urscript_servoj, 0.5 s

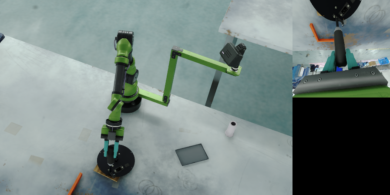R joints 3 10 19 111 -11 28 -7, 471 123 968, 56 17 -81, -29 96 0, 31. Camera 1297 494 2383, -64 -19 -75, -37 92 9
servoj([0.0513, 0.1718, 0.3232, 1.9345, -0.1905, 0.4894, -0.1192])
rq_move(171)

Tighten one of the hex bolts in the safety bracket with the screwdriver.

servoj([0.0525, 0.1839, 0.3236, 1.9538, -0.1804, 0.4579, -0.1117])
rq_move(254)
